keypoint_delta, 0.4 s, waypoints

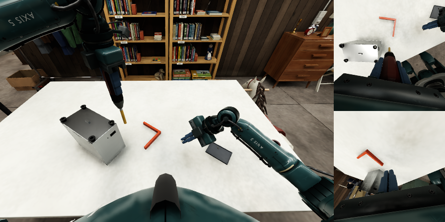R 77 474 320, -63 77 7, 40 40 -82, 2. L -160 216 332, -1 100 1, 74 1 -67, 34. Base. Camera 614, 0 69 73, 100 0 0

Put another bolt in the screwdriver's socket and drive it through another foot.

R465485496471472482457458483 L593498481476500523526501478 B500500500
